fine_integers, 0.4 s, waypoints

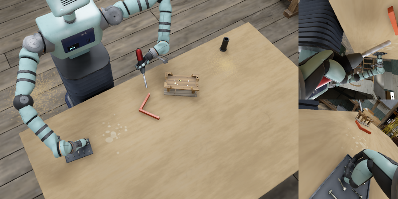R 549 -239 -2, -20 1 -98, 7 100 0, 0, tips 16 34 88, 16 46 89, 5 37 55. L 368 232 180, 51 -83 21, 57 52 64, 0, tips 12 -34 101, 17 -41 102, 4 -38 101. Base. Camera 1260 -231 1492, -44 27 -86, 51 86 0
54881,-23925,-230,-969,-29337,-71,0,1562,3373,8779,1616,4595,8904,526,3691,5534,36754,23243,17989,10340,8848,-2579,0,1218,-3446,10088,1711,-4109,10225,419,-3754,10097,0,0,0

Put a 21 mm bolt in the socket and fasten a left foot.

54940,-24020,-124,-966,-29337,-60,24,1560,3420,8885,1611,4594,9002,526,3743,5554,35063,15213,16169,11256,5896,-2594,0,1451,-5320,9295,1613,-2475,9368,430,-3569,10000,-2,-13,-1
